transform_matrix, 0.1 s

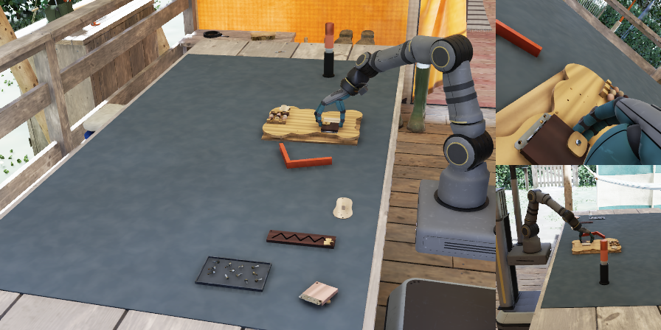R 464 -188 32, 0 15 -99, 100 7 1, 50, tips 13 8 105, 17 71 105, 4 71 104. Base. Camera 205 1631 831, 25 -85 -46, -96 -27 -4
matrix: -0.068 0.998 0.001 0.464 0.987 0.067 0.149 -0.188 0.149 0.011 -0.989 0.032; gripper: 0.050; thumb: 0.013 0.008 0.105; index: 0.017 0.071 0.105; middle: 0.004 0.071 0.104
base: 0.000 0.000 0.000

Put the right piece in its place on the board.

matrix: -0.064 0.998 -0.008 0.463 0.987 0.064 0.150 -0.189 0.151 0.001 -0.989 0.029; gripper: 0.055; thumb: 0.013 0.006 0.105; index: 0.017 0.073 0.105; middle: 0.004 0.073 0.104
